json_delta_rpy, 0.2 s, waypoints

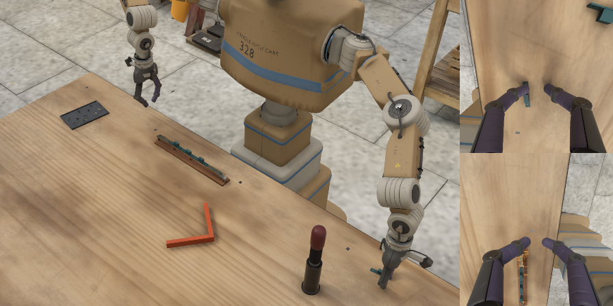R 332 -296 111, -1 -1 -100, -100 -1 1, 18, tips 0 -18 146, 0 17 147. L 369 635 19, 0 0 -100, 99 16 0, 23, tips 0 21 146, 0 -19 146. Base. Camera 1222 883 1178, -55 -50 -67, -67 74 -1

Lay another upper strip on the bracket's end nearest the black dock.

{"right": {"position": {"x": -0.2, "y": -0.1, "z": 0.0}, "rotation": {"roll": 0.1, "pitch": 0.0, "yaw": 0.0}, "thumb": {"thumb_x": 0.0, "thumb_y": -0.6, "thumb_z": 0.0}, "index": {"index_x": 0.0, "index_y": 0.4, "index_z": 0.2}}, "left": {"position": {"x": -11.0, "y": -1.4, "z": -2.0}, "grip": 0.18, "index": {"index_x": 0.0, "index_y": -0.4, "index_z": 0.1}}}
